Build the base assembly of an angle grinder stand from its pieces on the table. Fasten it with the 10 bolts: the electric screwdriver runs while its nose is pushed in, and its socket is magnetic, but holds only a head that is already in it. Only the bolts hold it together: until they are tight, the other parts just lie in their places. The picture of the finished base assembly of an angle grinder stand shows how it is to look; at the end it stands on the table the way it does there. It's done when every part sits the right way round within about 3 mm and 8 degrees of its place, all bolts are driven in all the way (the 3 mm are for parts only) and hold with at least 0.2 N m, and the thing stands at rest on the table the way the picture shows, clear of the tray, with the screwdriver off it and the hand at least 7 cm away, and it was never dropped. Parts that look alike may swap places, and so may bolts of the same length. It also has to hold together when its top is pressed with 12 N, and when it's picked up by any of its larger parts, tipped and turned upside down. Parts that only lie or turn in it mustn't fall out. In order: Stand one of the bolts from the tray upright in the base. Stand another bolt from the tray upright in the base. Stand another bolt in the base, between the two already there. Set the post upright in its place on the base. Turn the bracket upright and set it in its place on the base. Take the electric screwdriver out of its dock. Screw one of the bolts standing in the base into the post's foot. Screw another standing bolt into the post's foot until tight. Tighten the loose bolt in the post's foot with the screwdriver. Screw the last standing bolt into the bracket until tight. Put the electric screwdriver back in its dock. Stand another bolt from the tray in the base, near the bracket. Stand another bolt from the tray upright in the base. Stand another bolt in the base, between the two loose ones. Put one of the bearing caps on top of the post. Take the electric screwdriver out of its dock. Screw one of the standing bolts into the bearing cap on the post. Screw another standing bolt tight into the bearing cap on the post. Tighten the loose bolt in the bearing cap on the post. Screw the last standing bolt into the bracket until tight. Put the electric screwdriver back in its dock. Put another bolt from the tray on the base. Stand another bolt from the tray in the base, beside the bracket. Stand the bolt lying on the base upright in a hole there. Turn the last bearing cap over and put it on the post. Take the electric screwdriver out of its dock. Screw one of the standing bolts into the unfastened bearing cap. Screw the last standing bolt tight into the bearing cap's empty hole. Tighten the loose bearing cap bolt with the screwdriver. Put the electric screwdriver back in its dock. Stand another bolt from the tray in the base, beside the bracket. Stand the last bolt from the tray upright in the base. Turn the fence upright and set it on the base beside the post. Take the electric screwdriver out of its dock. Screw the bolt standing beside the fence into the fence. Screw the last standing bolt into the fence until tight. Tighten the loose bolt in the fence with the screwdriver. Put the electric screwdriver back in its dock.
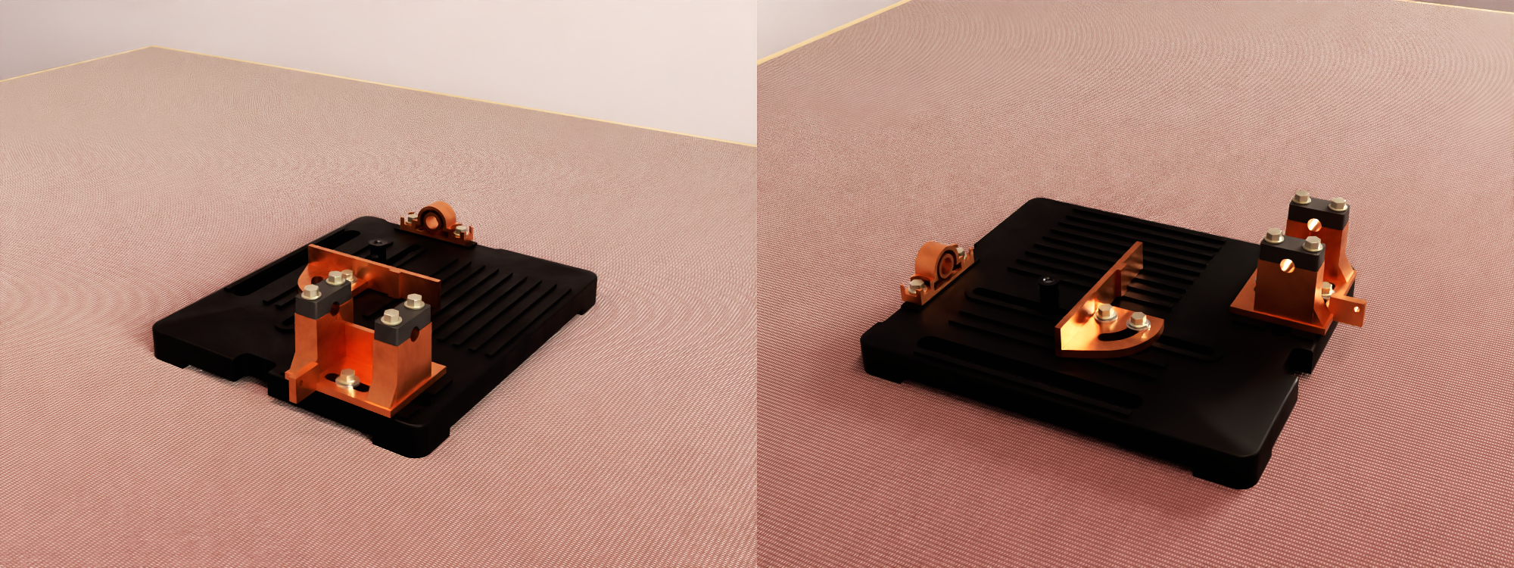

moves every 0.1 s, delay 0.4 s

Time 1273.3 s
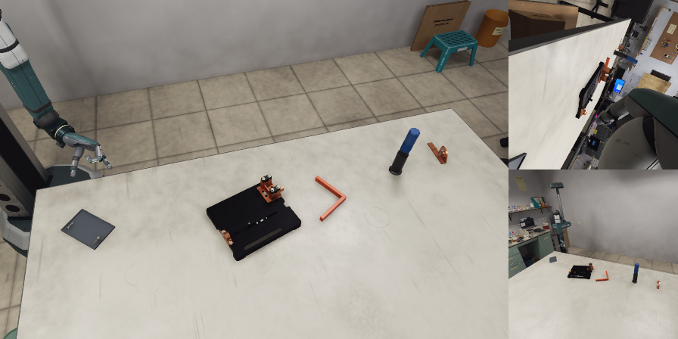C549 R366729453528540413595500531071t516488623i515604624m506544574e317616493

hold
hold
hold
hold
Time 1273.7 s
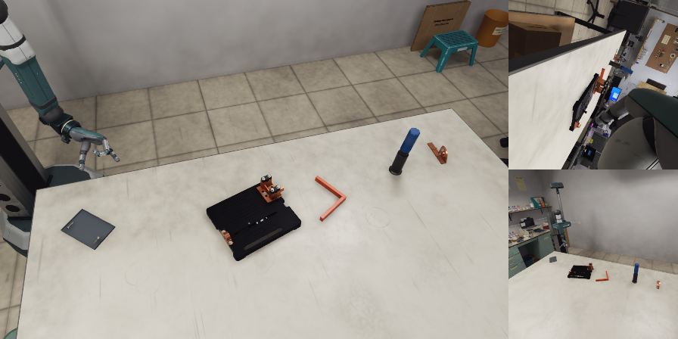C549 R369729458531540414594501535071t516488623i515604624m506544574e319616496

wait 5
Rt500501501i500501500
R499501498502501500500
R499502495504502500500t500504502i500498501
R498504490506504501500t500503501
R497505486509506501500t500506501i500496501
R495507482511508501500i500496501
R494507480512509501500t500506501i500495501
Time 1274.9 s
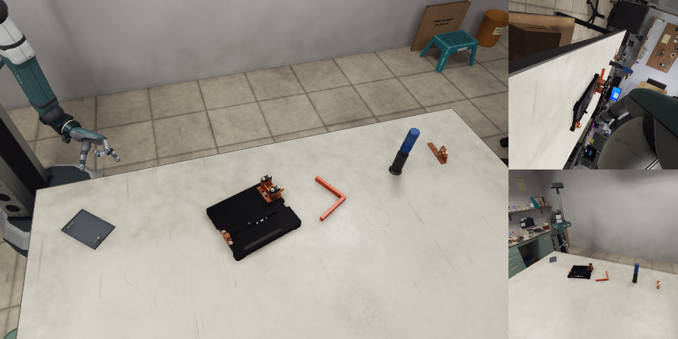C549 R369730456530543415595499533069t516490624i515604624m506544574e318616495

R494507479513509502500t500518503i500483502m500500497
R494507478514510502500t500523503i500480502
R493507478514510501500t501533500i502471498m500500497
R492508478513511501500t501525498i502480497m500500497
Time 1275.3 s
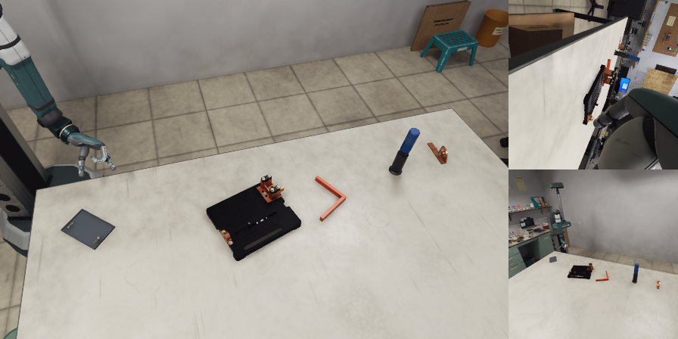C549 R367733449520557420598497522058t516496625i515593627m506544574e316615492

R492509479513511501500t501518498i502485497m500500497
R491509480513511501500t500508497i500496497m500500497
R491509480512511500500t501509495i501493495m500500497
R491508479512512500500t500507495i500495494m500500497
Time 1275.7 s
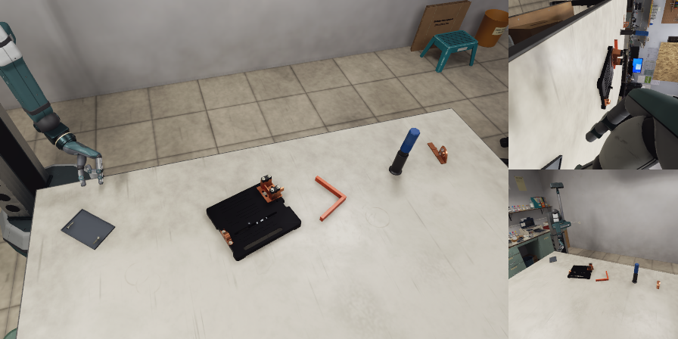C549 R364737442509570429600496508012t516526626i517563627m506544570e312613488

R491508479512512500500t500506496m500500497
R491508478512512501500t500500499i500502499m500500497
R490508478512512501500t500500499i500502499m500500497
R489508478512513500500t500498500i500503500m500500497
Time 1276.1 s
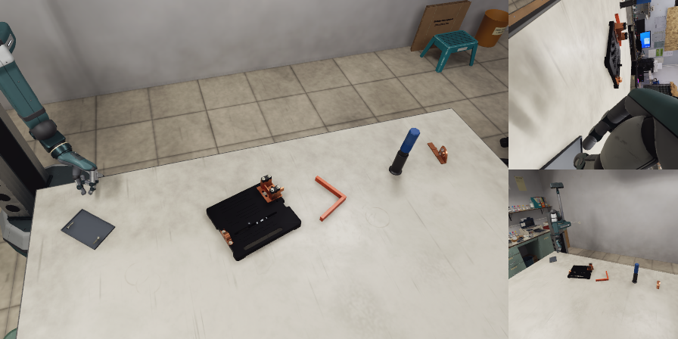C549 R359742433497583444599496489000t517539621i518554621m506544566e309614484

R489509478512513500500t500500499i500500499m500501498
R488510478511513500500t500499500i500501500m500501498
R488510478511514500500t500501499i500499499m500501499
R487510479511513500500t500499500i500501500m500501499
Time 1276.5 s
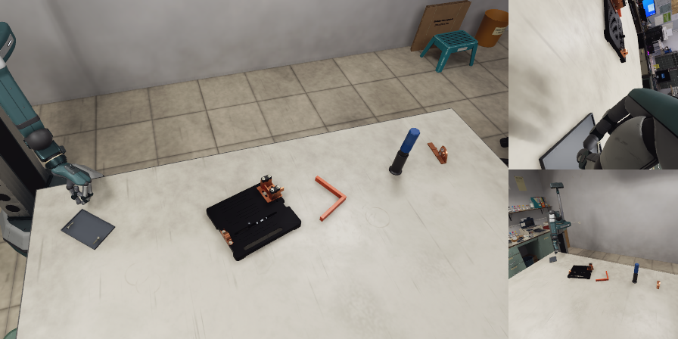C549 R355745425488590458596500473000t517540620i518556620m506544563e306616479

R489507481509512500500t501500500i500500499m500501500
R490506484508510500500t500498500i500502500
R492504488505508500500t501500500i500499500m500500501
R494503493503505500500t500504499i500497499
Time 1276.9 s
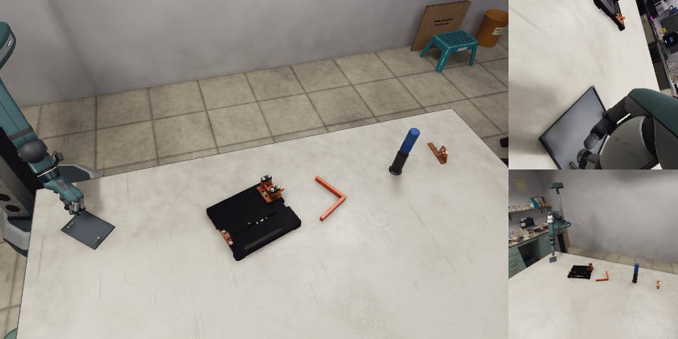C549 R350749417482595476589506456000t517540619i518556619m506545561e303621474

R497502497t501505498i501496498m500499501
hold
R500500500500500500500t501504497i501496496
Rt502509485i503491476
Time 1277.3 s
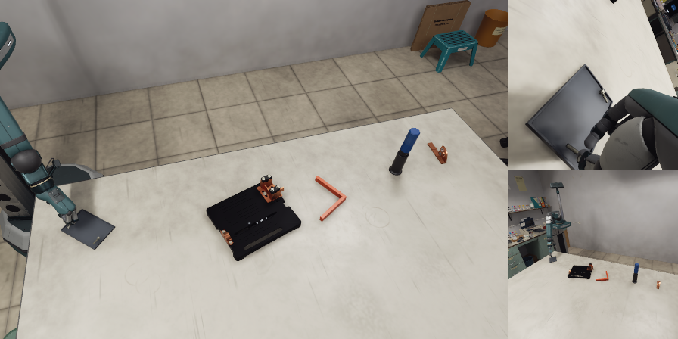C549 R347752413480597486584510446000t518539619i518556619m506546562e301624472

Rt501508474
Ri502493482
Rt498491497i498502503m500497509
Rt499488503i497513507m500499512
Rt498478506i496525507
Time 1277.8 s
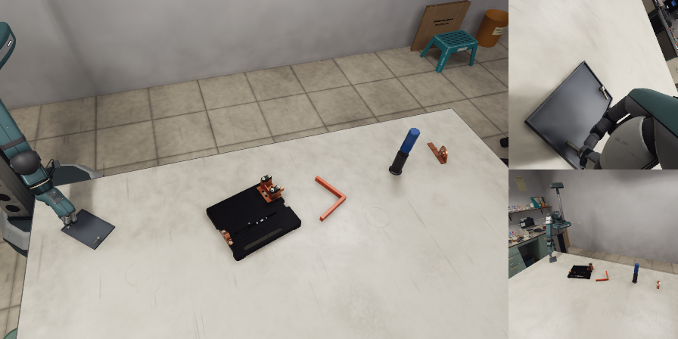C549 R347752413480597487583510446000t519543613i520553609m506545562e301624471

Rt498479506i496525505m500500503
Rt498485504m500500501
Rt498491502m500500501
hold
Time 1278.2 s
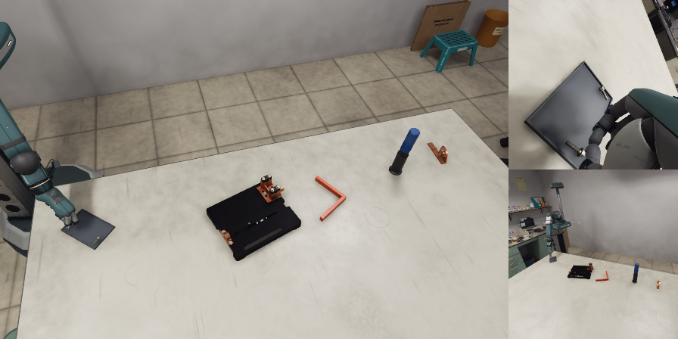C549 R347752413480597487583510446003t517533605i519559607m506543571e301624471

Rt500497500
hold
hold
hold
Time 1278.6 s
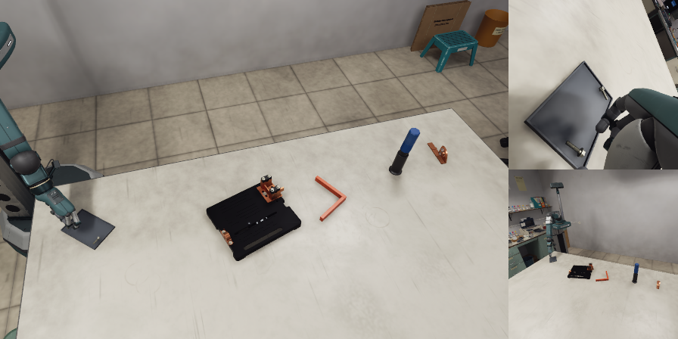C549 R347752413480597487583510446032t515515610i515580611m506543574e301624471

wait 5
Rt502512496i502489497
hold
Ri501490497
Rt501508499i501494499
Rt500506500i500494500
Rt500505500
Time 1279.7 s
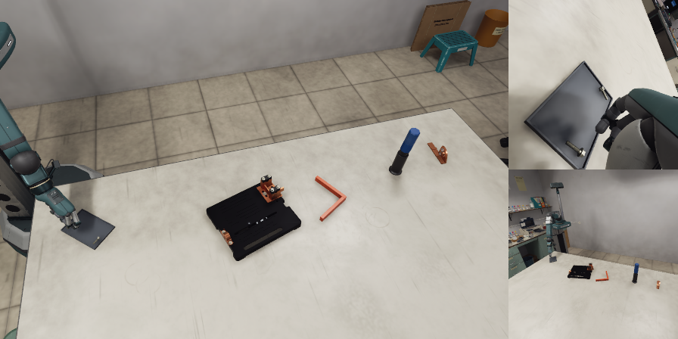C549 R347752413480597487583510446022t517521608i517572609m506544574e301624471

Rt500505500i500495500
Rt500500498i501494497m500500499
Rt501508496i503487494m500500497
Rt502515491i504482489
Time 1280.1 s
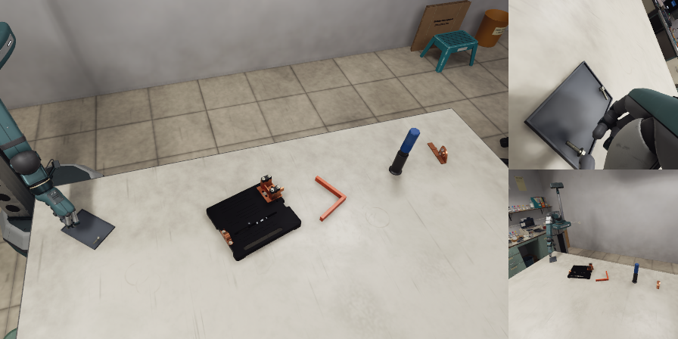C549 R347752413480597487583510446010t517529607i517565608m506544574e301624471

Rt502517492i503484491m500500497
Rt499496502i498509505m500500502
hold
Rt499493504
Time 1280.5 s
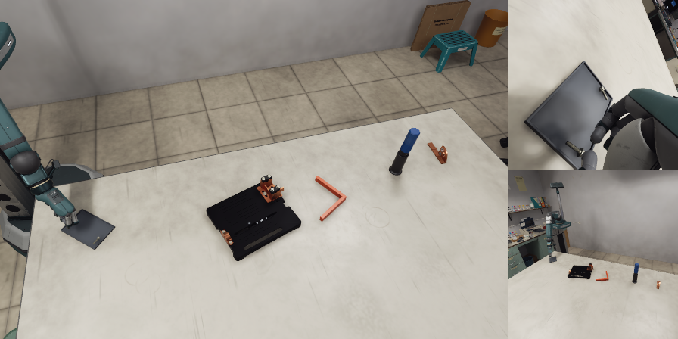C549 R347752413480597487583510446000t518537603i520553602m506544572e301624471

hold
hold
hold
hold
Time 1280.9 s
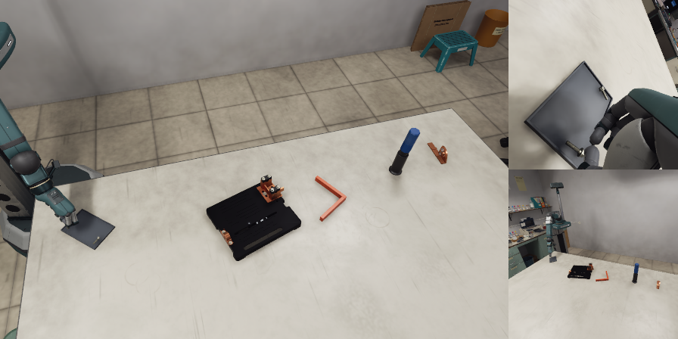C549 R347752413480597487583510446003t518534605i518560607m506544574e301624471

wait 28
R500502499
R500508498
R500513498
R500515499
R501512499
R500509499
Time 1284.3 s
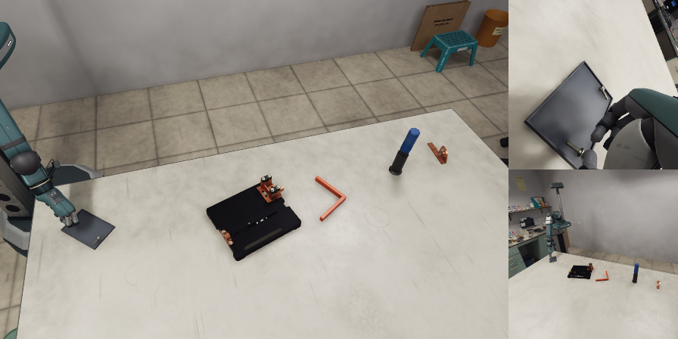C549 R347753412480597487583510446005t518533606i518561607m506544574e301626471

R500505499500500500500
hold
hold
hold
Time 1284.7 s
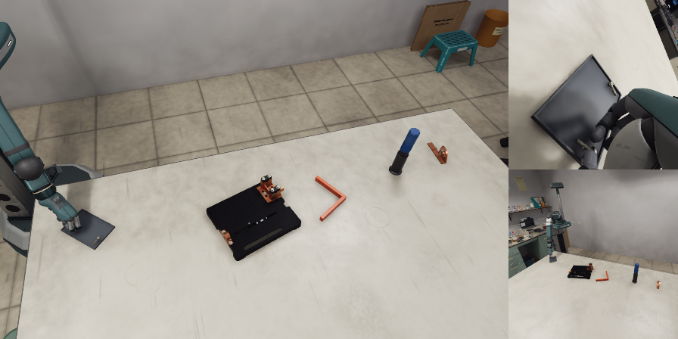C549 R347758412479597487583510446005t518533606i518561607m506544574e301630470

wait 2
Ri499501501
Rt500504501i500496501
Rt500505500
Ri501495500
R500499501i501495500
R500501500t500501500i501495500
Ri500495500
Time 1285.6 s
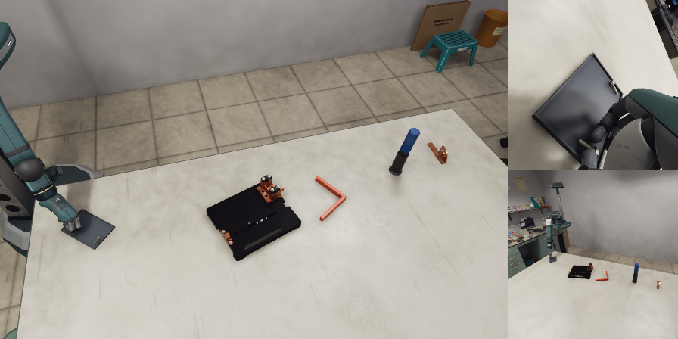C549 R347758412479597487583510446001t518535607i518559608m506544574e301631470

Rt500502500
Rt500500499i500498499
Rt501504497i501495497m500500497
Rt501508495i502492494
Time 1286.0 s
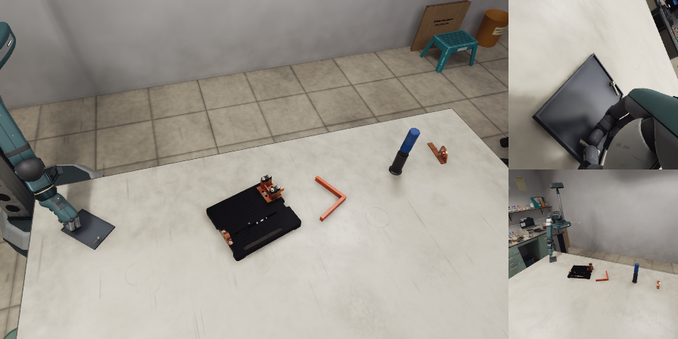C549 R347758412479597487583510446000t517537606i519553608m506544574e301631470

Rt501508495m500500497
Rt501510495i502491494m500500497
Rt501509496m500500497
Rm500500497
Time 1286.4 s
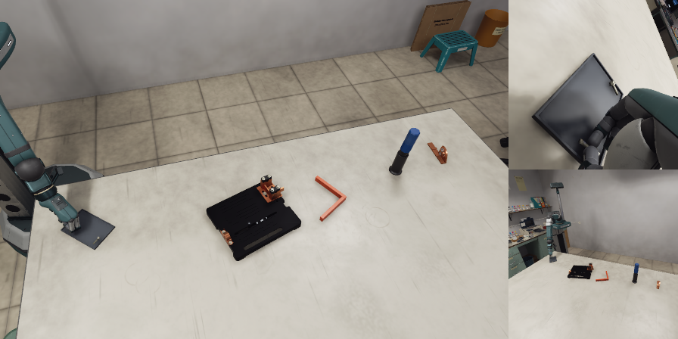C549 R347759412479597487583510446000t518538605i520553608m506544571e301631470

Rm500500497
Rm500500497
Rm500500497
Ri502490494m500500497
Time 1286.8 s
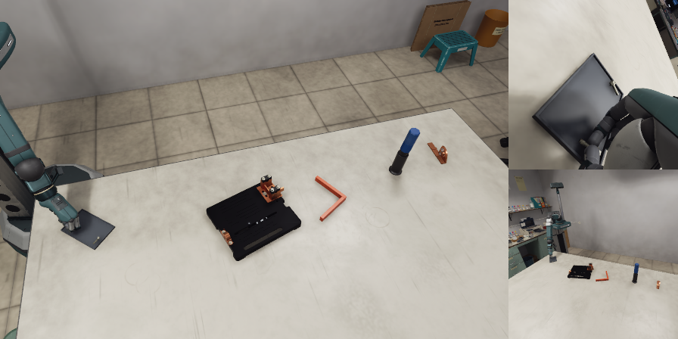C549 R347759412479597487583510446000t517538605i519553608m507544568e301631470

hold
R499500500t502508496m500501498
R499498500
R499494500
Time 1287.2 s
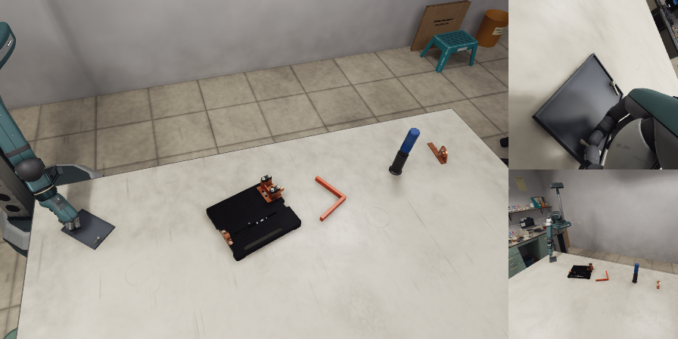C549 R347759412479597487583510446000t517538605i519553608m507544564e301631470

R500489500
R500486500
R500488499
R500492500
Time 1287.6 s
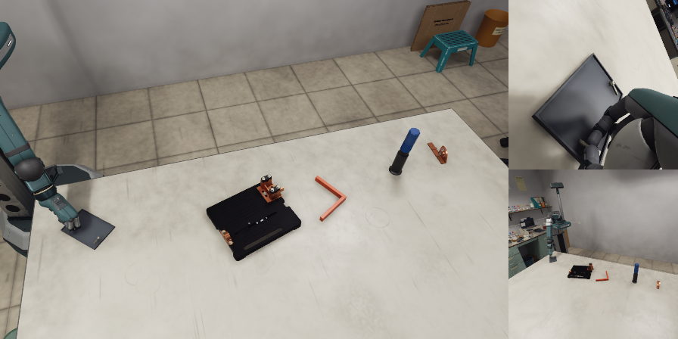C549 R347758412479597487583510446000t518538605i520552608m507545563e301630470

hold
R500499500
hold
hold
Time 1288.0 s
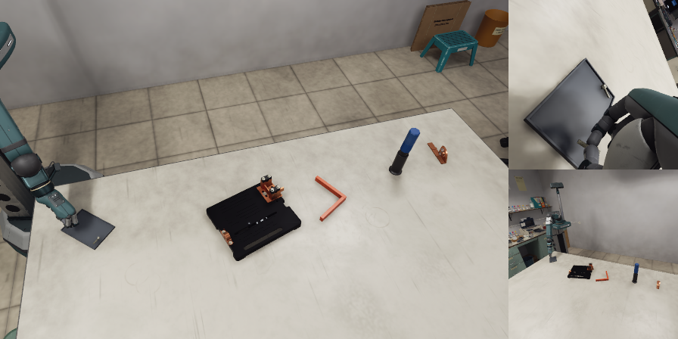C549 R347753412479597487583510446000t518538605i520552608m507545563e301626471

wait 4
R500496501
R500491501
R500484501
R500479500
R500480500t501508496
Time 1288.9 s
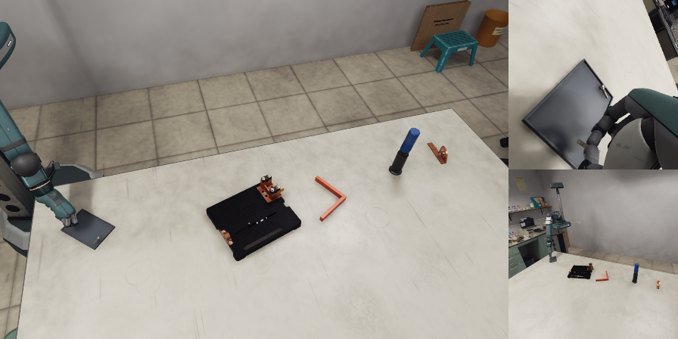C549 R347752412479597487583510446000t518538605i520552608m507545563e301625471

R500484500
R500491500
R500496500
hold
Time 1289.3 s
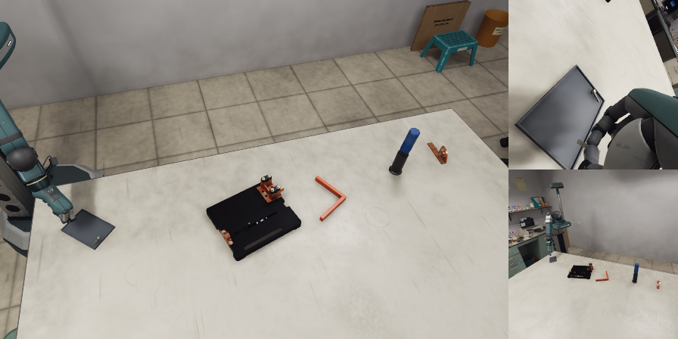C549 R347745412479597487583510446000t518538605i520552608m507545563e300619472

hold
hold
hold
hold
